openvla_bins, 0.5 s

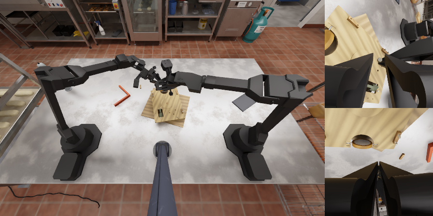R 8 -126 650, -30 -1 95, -91 29 -29, 2. L -7 -146 654, 77 53 35, 33 14 -93, 15. Head 0 60. Camera 1412, 0 -50 -87

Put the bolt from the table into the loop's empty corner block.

128 128 128 128 128 128 0 129 129 127 128 128 128 0 128 128
